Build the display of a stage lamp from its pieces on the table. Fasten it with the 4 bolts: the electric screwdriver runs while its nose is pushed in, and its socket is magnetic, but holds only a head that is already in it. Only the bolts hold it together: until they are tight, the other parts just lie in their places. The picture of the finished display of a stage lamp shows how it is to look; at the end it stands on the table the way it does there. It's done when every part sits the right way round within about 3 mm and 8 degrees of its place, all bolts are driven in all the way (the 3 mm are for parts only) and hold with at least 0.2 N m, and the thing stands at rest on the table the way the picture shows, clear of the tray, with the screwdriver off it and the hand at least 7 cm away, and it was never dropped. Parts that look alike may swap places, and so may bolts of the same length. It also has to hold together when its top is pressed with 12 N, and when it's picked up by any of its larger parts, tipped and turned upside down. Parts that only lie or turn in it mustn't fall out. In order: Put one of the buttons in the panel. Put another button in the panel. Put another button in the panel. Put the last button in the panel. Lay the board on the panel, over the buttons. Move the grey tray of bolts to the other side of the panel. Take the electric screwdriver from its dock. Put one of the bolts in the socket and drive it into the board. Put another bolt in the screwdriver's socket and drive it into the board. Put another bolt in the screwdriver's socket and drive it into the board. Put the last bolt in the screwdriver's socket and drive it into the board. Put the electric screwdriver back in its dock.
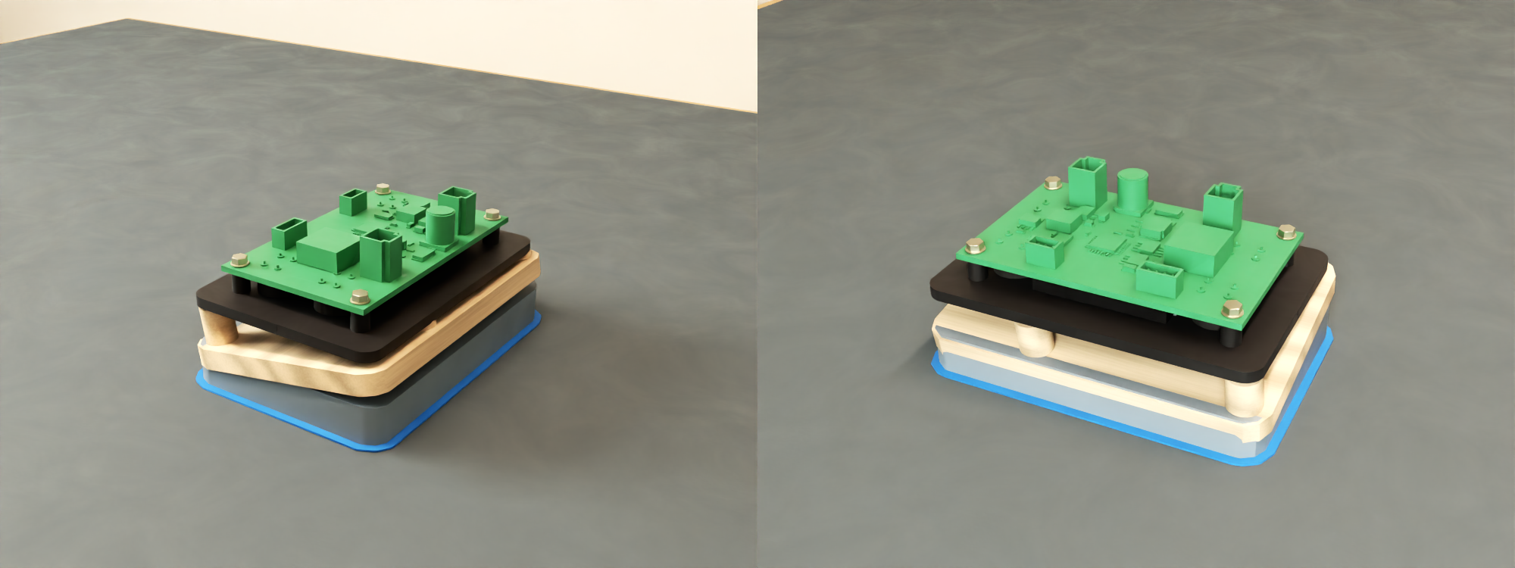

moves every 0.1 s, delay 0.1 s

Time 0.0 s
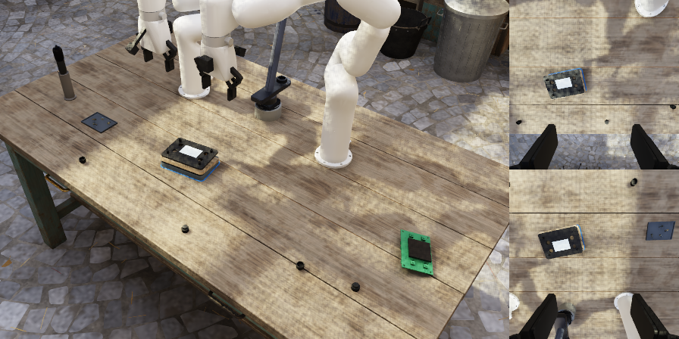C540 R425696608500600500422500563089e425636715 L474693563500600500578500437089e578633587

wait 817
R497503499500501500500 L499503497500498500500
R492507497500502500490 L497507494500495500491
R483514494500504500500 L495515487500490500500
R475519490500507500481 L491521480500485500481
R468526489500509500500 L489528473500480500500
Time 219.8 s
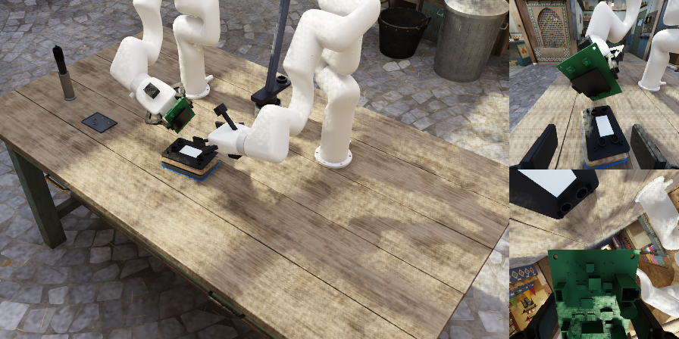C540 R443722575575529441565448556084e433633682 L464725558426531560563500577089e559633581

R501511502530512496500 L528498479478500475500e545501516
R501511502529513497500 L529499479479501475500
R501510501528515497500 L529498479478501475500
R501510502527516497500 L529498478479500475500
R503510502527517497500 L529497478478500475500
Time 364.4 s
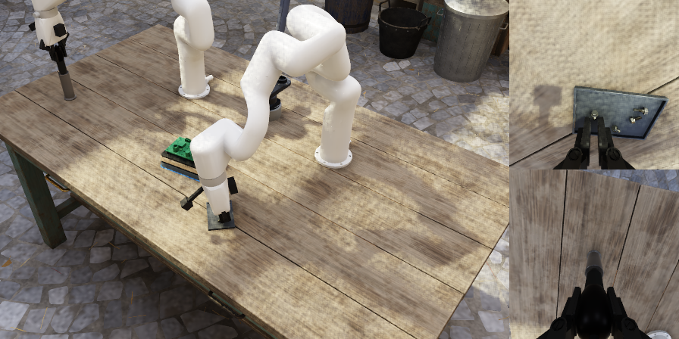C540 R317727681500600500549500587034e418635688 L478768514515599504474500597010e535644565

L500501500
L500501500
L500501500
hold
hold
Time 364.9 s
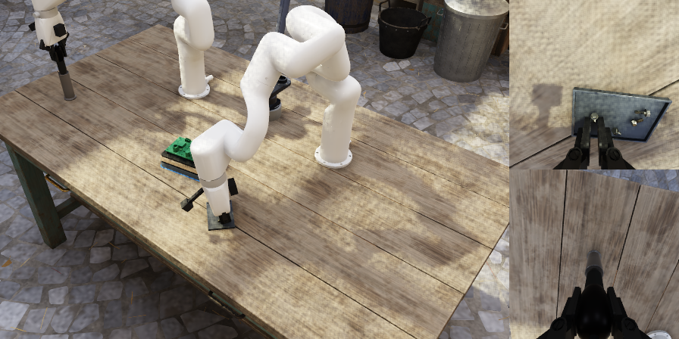C540 R317727681500600500549500587034e418635688 L478768514515599504474500597010e534644564

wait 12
L500501500500500500491
hold
hold
hold
hold
hold
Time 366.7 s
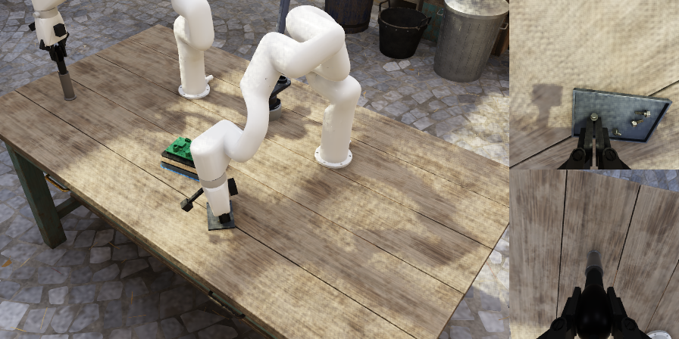C540 R317727681500600500549500587034e418635688 L477769514515599504474500597003e534644564

hold
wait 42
L500499500
R500495500 L500496500
R500490500 L500492500
R500481500 L499485501
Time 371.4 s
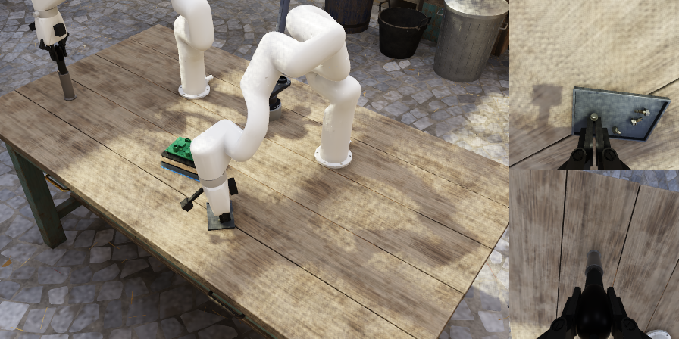C540 R317726681500600500549500587034e419634688 L478768514515599504474500597003e534644564

R500474500 L499481502502501501500
R499467499 L498478506504504505500
R499465499 L499480510507507508500
R500464499 L497484517510511512500
R500463500 L496488522512514516500
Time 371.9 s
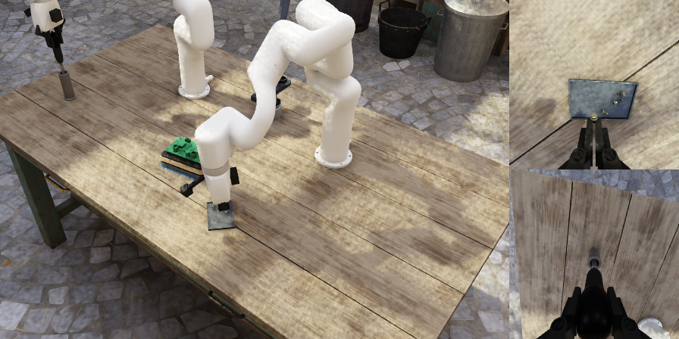C540 R316711681500600500549500587034e422634690 L477758517507599510482492598003e540640568

R501465499 L496491525513516520500
R503466497500499500500 L495492526514517523500
R510473492500498500500 L496493528513516524500
R518479484500497500500 L496493528512516526500
R528487475500495500500 L495492528511516527500
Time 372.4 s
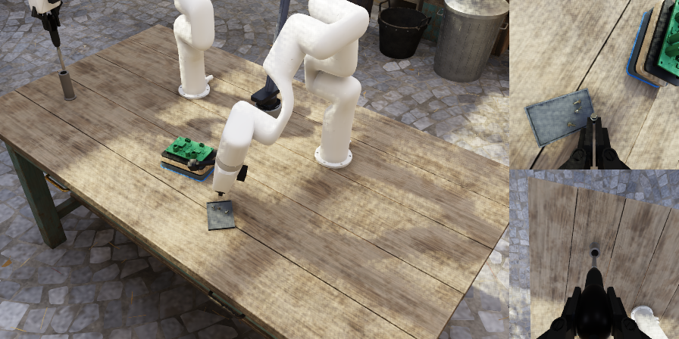C540 R320695678499600500547500588034e425633692 L474753531476591533518471594003e549636571

R536493470500493499500 L496493528510515527500
R541496467500492500500e525499523 L495491528508514528500
R543499465500492500500 L496492528507513529500
R543500464500492500500 L496491527506512530500
R544499463500492499500 L497492526506510530500
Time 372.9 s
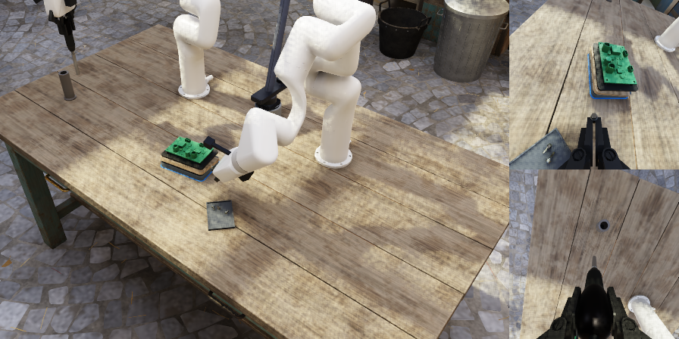C540 R340692662499600500536500593034e437632702 L472749545448566554555478580003e552635572

R543497464500492499500 L496492523505508527500
R543498464500492499500 L497494519504506522500
R543498463500492500500 L498495513502504516500
R543498464500492500500 L500498509502502510500
R543498465500492500500 L500499504
